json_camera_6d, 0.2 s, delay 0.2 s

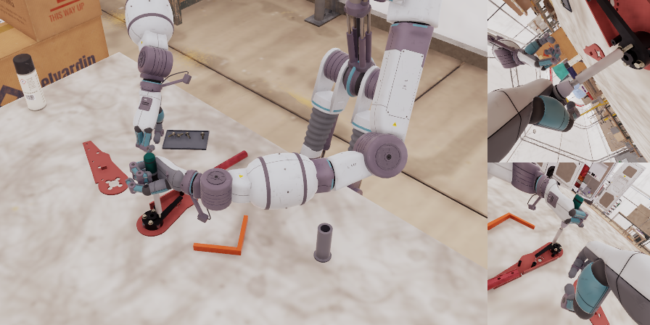R -271 -49 1705, 2 75 66, -34 63 -70, 6, tips 24 40 133, 26 77 135, 9 55 92. L -315 48 1478, -96 19 -22, 29 67 -69, 0, tips 48 -77 128, 31 -52 80, 8 -50 80. Base. Camera 1970, -3 -75 -66
{"right": {"position": [-0.271, -0.049, 1.705], "rotation": [0.939, 0.210, -0.272, -0.343, 0.628, -0.699], "gripper": 0.006, "thumb": [0.024, 0.040, 0.133], "index": [0.026, 0.077, 0.135], "middle": [0.009, 0.055, 0.092]}, "left": {"position": [-0.315, 0.048, 1.478], "rotation": [-0.017, 0.722, 0.692, 0.291, 0.666, -0.687], "gripper": 0.000, "thumb": [0.048, -0.077, 0.128], "index": [0.031, -0.052, 0.080], "middle": [0.008, -0.050, 0.080]}, "base": [0.000, 0.000, 0.000]}

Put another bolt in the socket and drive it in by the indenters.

{"right": {"position": [-0.271, -0.049, 1.705], "rotation": [0.939, 0.210, -0.272, -0.343, 0.627, -0.699], "gripper": 0.006, "thumb": [0.024, 0.039, 0.133], "index": [0.026, 0.077, 0.135], "middle": [0.009, 0.055, 0.093]}, "left": {"position": [-0.315, 0.050, 1.480], "rotation": [-0.012, 0.720, 0.694, 0.291, 0.666, -0.686], "gripper": 0.000, "thumb": [0.046, -0.080, 0.126], "index": [0.031, -0.059, 0.074], "middle": [0.007, -0.051, 0.079]}, "base": [0.000, 0.000, 0.000]}
